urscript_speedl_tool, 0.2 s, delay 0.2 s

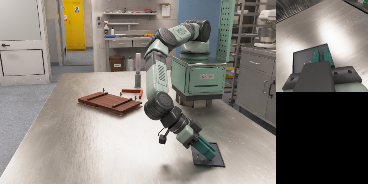R 232 411 688, 74 64 -18, -23 0 -97, 17. Camera 443, 0 29 96, 100 0 0

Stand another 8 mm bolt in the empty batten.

speedl(in_tool([-0.011, 0.000, 0.011, 0.00, 0.00, 0.00]), a=5)
rq_move(219)
